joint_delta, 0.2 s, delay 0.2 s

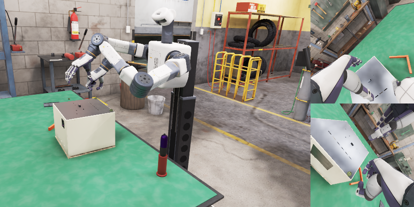R joints 101 17 -100 110 56 -81 77, 521 22 240, 11 -18 -98, 95 31 5, 13, tips 18 27 107, 17 67 108, 6 43 74, -10 40 66, -22 39 59. L joints 75 26 -50 98 45 -103 50, 613 118 333, 0 0 -100, -100 0 0, 96, tips 15 12 123, 21 -106 124, 4 -106 125, -13 -107 122, -28 -104 102. Torso joints 681. Base. Camera 836 1414 655, -43 -84 -32, -90 44 5

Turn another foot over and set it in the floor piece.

R464605458564448470613501t500500500i500500500m500500500r500500500l500500500 L502499500499501499500500 T499 B500500500
